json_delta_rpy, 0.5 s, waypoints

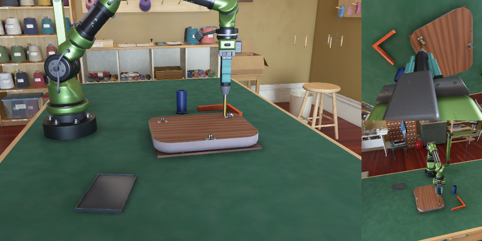R 511 -66 172, 1 0 -100, -25 -97 0, 32. Camera 200 -1078 375, 15 94 -32, 99 -16 -1

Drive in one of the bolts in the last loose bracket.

{"arm": {"position": {"x": -0.1, "y": 0.0, "z": 13.4}, "rotation": {"roll": -0.1, "pitch": 0.1, "yaw": 0.0}, "grip": 0.01}}
